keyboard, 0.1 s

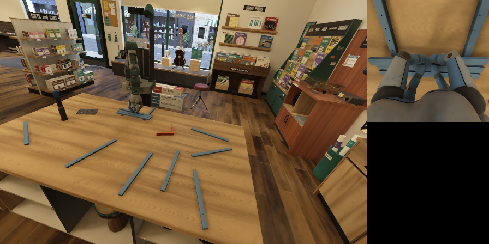R -360 649 1217, -5 100 1, 54 4 -84, 21, tips 0 -19 157, 20 0 157, 0 21 158, -21 0 158. Base. Camera 695, 5 51 86, 99 -10 0

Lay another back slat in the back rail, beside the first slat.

> x1
